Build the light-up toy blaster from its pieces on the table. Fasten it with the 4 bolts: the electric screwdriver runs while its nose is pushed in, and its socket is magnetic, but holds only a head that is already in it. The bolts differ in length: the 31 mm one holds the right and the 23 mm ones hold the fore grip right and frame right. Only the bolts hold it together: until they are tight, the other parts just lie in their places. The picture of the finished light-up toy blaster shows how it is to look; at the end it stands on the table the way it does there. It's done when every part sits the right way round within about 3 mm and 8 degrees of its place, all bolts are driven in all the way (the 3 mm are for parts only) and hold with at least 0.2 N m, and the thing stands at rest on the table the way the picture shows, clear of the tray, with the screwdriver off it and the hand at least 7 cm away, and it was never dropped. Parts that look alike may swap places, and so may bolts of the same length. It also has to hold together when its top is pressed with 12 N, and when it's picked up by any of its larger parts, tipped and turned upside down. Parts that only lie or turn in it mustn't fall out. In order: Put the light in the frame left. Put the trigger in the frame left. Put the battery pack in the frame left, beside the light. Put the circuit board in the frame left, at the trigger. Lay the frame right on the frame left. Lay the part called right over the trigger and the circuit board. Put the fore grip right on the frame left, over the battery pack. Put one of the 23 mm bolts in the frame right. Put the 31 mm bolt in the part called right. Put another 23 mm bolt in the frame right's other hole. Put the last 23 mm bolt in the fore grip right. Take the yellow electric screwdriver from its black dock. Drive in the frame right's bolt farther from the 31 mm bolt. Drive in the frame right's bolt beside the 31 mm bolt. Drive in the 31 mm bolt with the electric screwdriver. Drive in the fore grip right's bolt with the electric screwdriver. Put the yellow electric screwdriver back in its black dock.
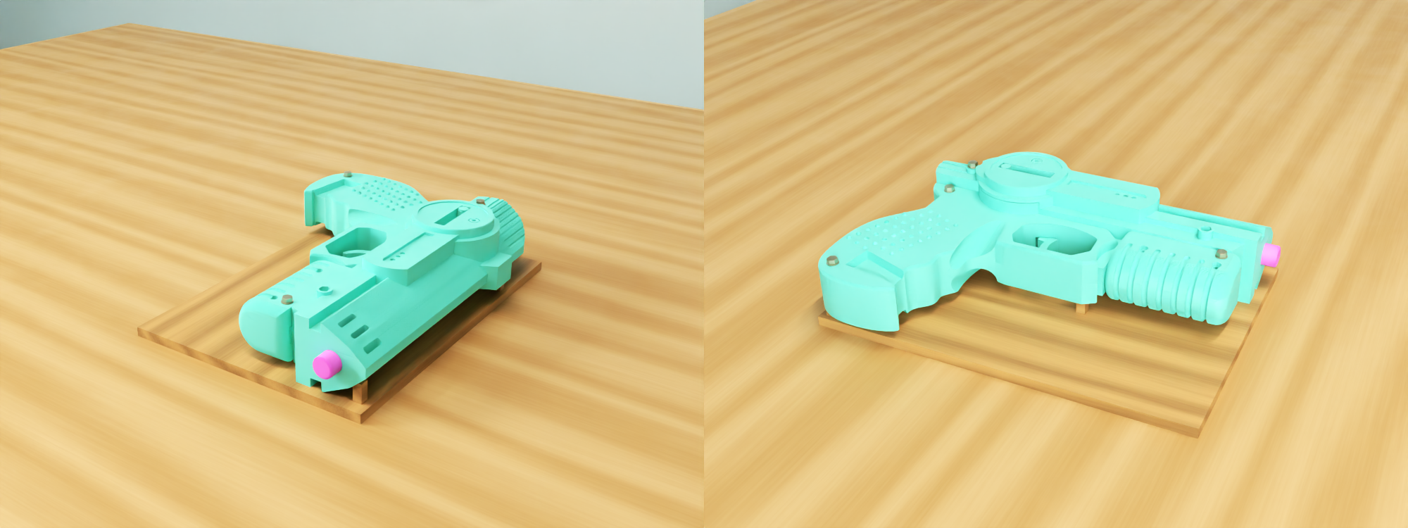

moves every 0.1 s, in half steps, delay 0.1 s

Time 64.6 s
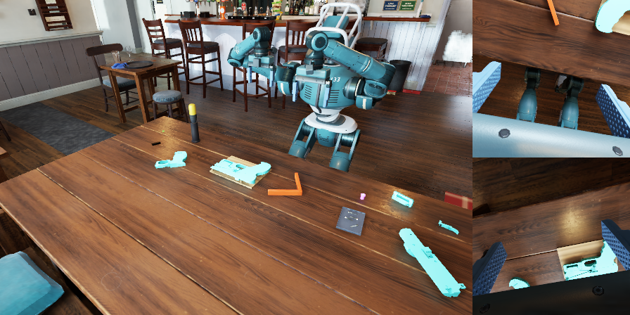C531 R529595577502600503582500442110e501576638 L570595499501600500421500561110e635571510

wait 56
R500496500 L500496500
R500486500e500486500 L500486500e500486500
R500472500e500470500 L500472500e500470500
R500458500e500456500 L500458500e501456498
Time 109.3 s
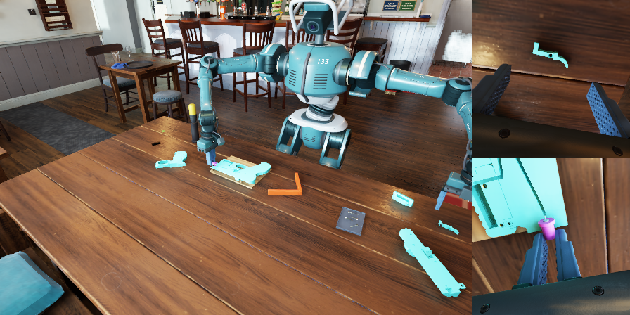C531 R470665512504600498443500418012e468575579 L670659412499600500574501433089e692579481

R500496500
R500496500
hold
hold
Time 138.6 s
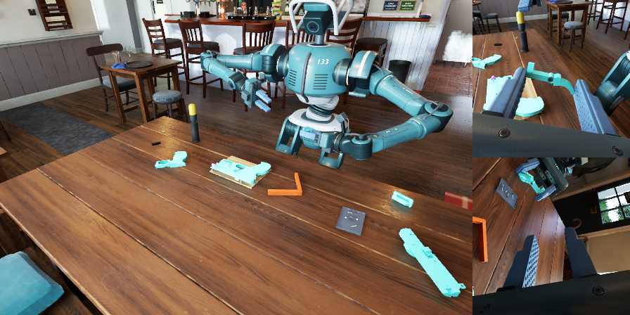C531 R531596505559525423505404473032e466575613 L561614483442511581580525554055e664595464

L425464545537500500500
L425462543537500498500
L427462543537500498500
L436468538533502499500
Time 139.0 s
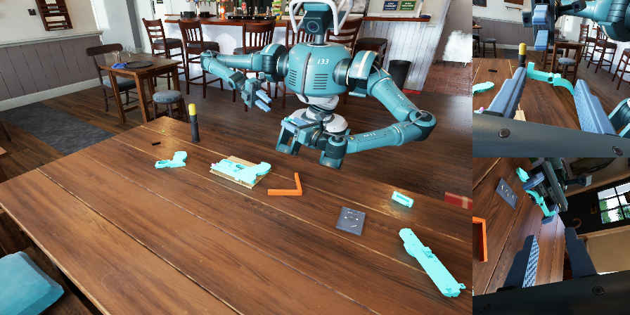C531 R531596505559525423505404473032e466574613 L545606492443489581581508558055e652602462

L447474533529502500500
L462480521520502499500
L476488513512500499500
L489494505
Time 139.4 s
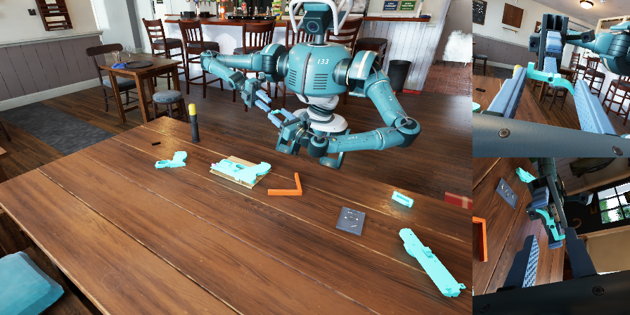C531 R530596505559525423505404473032e466574613 L535600498444475579582497557055e642607462

hold
L501500502
hold
hold
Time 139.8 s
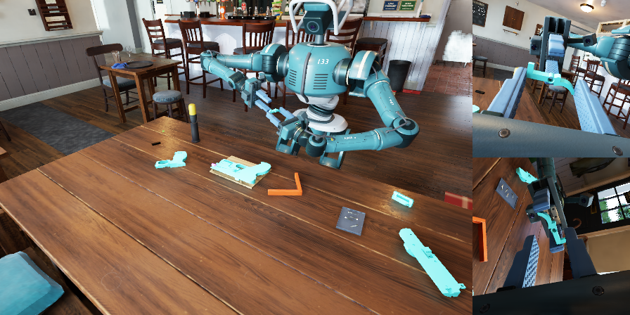C531 R531596505559525423505404473032e466574613 L534600499443474578582497558055e641608462

hold
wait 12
R500500500500498500489
R503500495
R506502490499500498500
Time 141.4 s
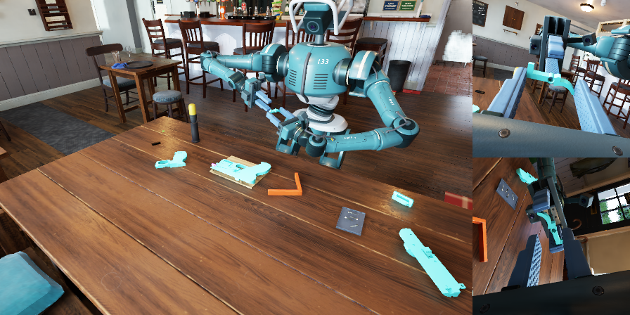C531 R531596505559525423505404473021e466575613 L534600499443474578582497558055e641608462

R512504482
R516506475499500498500
R519506472499498498500e500464452
R517508477
